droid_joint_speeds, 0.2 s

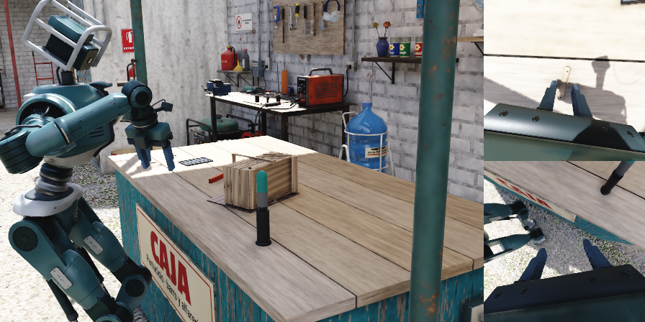R joints 75 79 -53 113 -72 95 -33, 391 -324 275, 11 32 -94, 94 -34 -1, 70. L joints 117 115 -123 47 -92 76 -45, 60 788 25, 0 0 -100, 34 -94 0, 28. Torso joints 354. Base. Camera 719 -1607 599, -8 97 -24, 100 7 -3

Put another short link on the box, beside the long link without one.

[0.00, 0.00, 0.00, 0.00, 0.00, 0.00, 0.00, 0.36, 0.15, -0.02, -0.24, -0.10, 0.06, -0.10, -0.05, 0.74, 0.000, 0.000, 0.000, 0.00]
